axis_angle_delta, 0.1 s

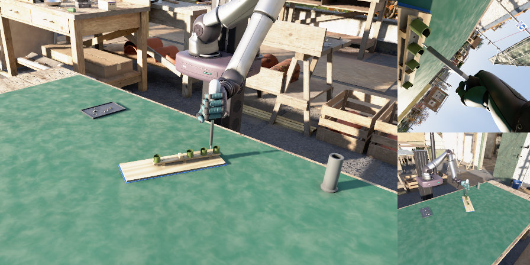R 506 307 173, 93 -36 -4, 36 93 -8, 0, tips 36 65 102, 20 38 69, 6 36 69, -9 31 65, -22 30 62. Base. Camera 1290 919 604, -71 -54 -44, -62 78 5

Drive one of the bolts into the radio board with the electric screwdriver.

position: 0.1 -0.1 -0.7; rotation: 0.47 0.88 -0.07 0.3; thumb: -0.2 0.6 -0.4; index: 0.1 0.8 -1.4; middle: 0.0 0.8 -1.4; ring: -0.1 1.1 -1.0; little: 0.1 0.9 -1.4
base: 0.0 0.0 0.0
